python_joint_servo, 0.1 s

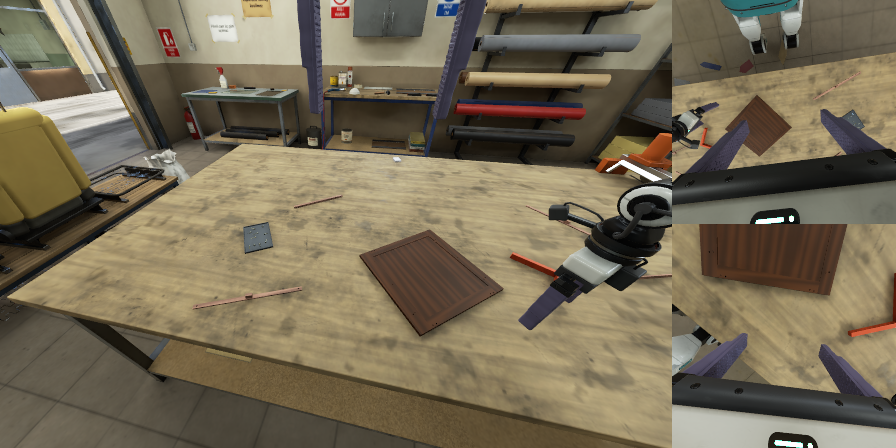R joints 88 60 -90 90 -91 89 -7, 491 -366 894, 0 0 -100, 60 -80 0, 128. L joints 138 1 -101 47 -47 115 -129, 440 28 1269, 0 0 -100, 0 100 0, 128. Torso joints 339. Base. Camera 154 17 1320, 77 15 -62, 20 -98 0
right.servo_j([1.541, 1.047, -1.563, 1.571, -1.582, 1.555, -0.119])
right.gripper.move(0.128)
left.servo_j([2.403, 0.017, -1.759, 0.826, -0.820, 2.000, -2.243])
left.gripper.move(0.128)
torso.move(0.339)
base.move(0.000, 0.000, 0.000)

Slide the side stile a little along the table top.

right.servo_j([1.509, 0.916, -1.567, 1.498, -1.604, 1.523, -0.061])
